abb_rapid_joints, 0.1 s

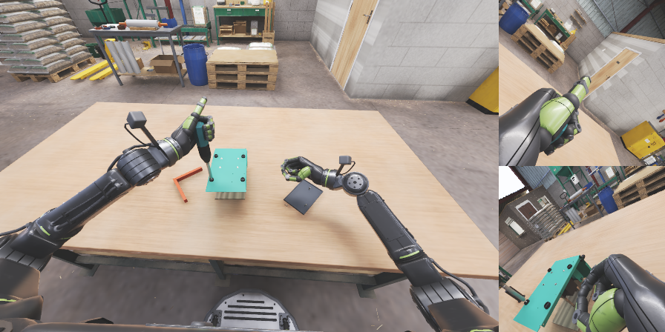R joints 19 35 -22 98 94 -45 24, 495 -90 916, -13 94 -30, 99 14 0, 0, tips 18 40 106, 20 50 107, 7 44 66, -10 42 60, -21 41 54. L joints 36 52 -38 127 24 -31 128, 503 89 1099, 30 -95 -6, -95 -30 0, 0, tips 65 -96 79, 22 -36 70, 5 -34 72, -11 -33 71, -29 -48 78. Torso joints 400. Base. Head 2 47. Camera 102 3 1368, 68 2 -73, 3 -100 0
T_ROB_R: MoveAbsJ [19.3,35.2,-22.1,98.4,94.5,-44.6,24.1], vmax, fine, tool0;
T_ROB_R: g_MoveTo 0.0;
T_ROB_R: Set_thumb [17.6,39.8,105.7];
T_ROB_R: Set_index [19.6,50.3,106.8];
T_ROB_R: Set_middle [6.9,44.2,66.5];
T_ROB_R: Set_ring [-9.7,42.1,59.5];
T_ROB_R: Set_little [-21.1,40.8,53.8];
T_ROB_L: MoveAbsJ [35.8,52.1,-38.0,127.0,24.1,-31.1,127.8], vmax, fine, tool0;
T_ROB_L: g_MoveTo 0.0;
T_ROB_L: Set_thumb [64.9,-95.8,79.4];
T_ROB_L: Set_index [21.7,-35.7,69.7];
T_ROB_L: Set_middle [4.6,-34.1,71.6];
T_ROB_L: Set_ring [-11.0,-33.0,71.3];
T_ROB_L: Set_little [-28.8,-47.5,78.4];
Set_torso [399.9];
Set_base [0.0,0.0,0.0];
Set_head [2.0,46.9];

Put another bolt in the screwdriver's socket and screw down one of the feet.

T_ROB_R: MoveAbsJ [19.3,35.2,-22.0,98.5,94.5,-44.5,24.1], vmax, fine, tool0;
T_ROB_R: Set_thumb [17.8,41.8,104.6];
T_ROB_R: Set_index [20.1,48.7,105.7];
T_ROB_R: Set_middle [6.8,44.3,65.8];
T_ROB_R: Set_little [-21.6,40.7,54.0];
T_ROB_L: MoveAbsJ [36.2,52.5,-38.7,127.0,23.7,-31.0,128.3], vmax, fine, tool0;
T_ROB_L: Set_thumb [64.7,-95.9,79.4];
T_ROB_L: Set_index [21.7,-38.1,64.2];
T_ROB_L: Set_middle [4.7,-37.5,65.0];
T_ROB_L: Set_ring [-11.1,-35.1,66.5];
T_ROB_L: Set_little [-28.7,-47.0,76.8];
Set_base [0.0,0.1,0.0];
Set_head [2.0,47.0];
